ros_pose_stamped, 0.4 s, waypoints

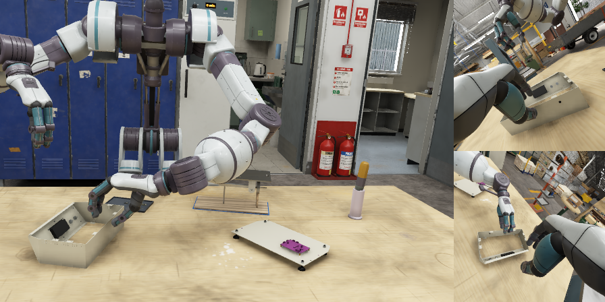R 598 -303 274, 0 0 -100, 87 50 0, 47, tips 21 24 153, 30 91 155, 6 92 154. L 685 -119 88, -9 -51 -86, 15 84 -52, 34, tips 22 -31 153, 30 -85 155, 6 -86 155. Base. Camera 1734 -21 532, -95 19 -24, 18 98 6
right_pose: {position: {x: 0.5980, y: -0.3032, z: 0.2737}, orientation: {x: 0.501, y: 0.865, z: 0.002, w: 0.000}}
right_gripper: {position: 0.0467}
right_thumb: {thumb_x: 0.0213, thumb_y: 0.0242, thumb_z: 0.1534}
right_index: {index_x: 0.0296, index_y: 0.0909, index_z: 0.1546}
right_middle: {middle_x: 0.0060, middle_y: 0.0917, middle_z: 0.1542}
left_pose: {position: {x: 0.6851, y: -0.1194, z: 0.0877}, orientation: {x: -0.087, y: -0.960, z: 0.267, w: 0.024}}
left_gripper: {position: 0.0343}
left_thumb: {thumb_x: 0.0216, thumb_y: -0.0306, thumb_z: 0.1533}
left_index: {index_x: 0.0298, index_y: -0.0851, index_z: 0.1546}
left_middle: {middle_x: 0.0059, middle_y: -0.0856, middle_z: 0.1547}
base: {forward: 0.0000, left: 0.0000, turn_left: 0.000}

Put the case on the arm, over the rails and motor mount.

right_pose: {position: {x: 0.5979, y: -0.3031, z: 0.2736}, orientation: {x: 0.501, y: 0.865, z: 0.002, w: 0.000}}
right_gripper: {position: 0.0464}
right_thumb: {thumb_x: 0.0211, thumb_y: 0.0241, thumb_z: 0.1528}
right_index: {index_x: 0.0296, index_y: 0.0904, index_z: 0.1548}
left_pose: {position: {x: 0.6850, y: -0.1199, z: 0.1307}, orientation: {x: -0.088, y: -0.959, z: 0.268, w: 0.025}}
left_thumb: {thumb_x: 0.0215, thumb_y: -0.0307, thumb_z: 0.1533}
left_index: {index_x: 0.0297, index_y: -0.0852, index_z: 0.1546}
left_middle: {middle_x: 0.0061, middle_y: -0.0858, middle_z: 0.1544}
base: {forward: -0.0001, left: 0.0000, turn_left: 0.000}
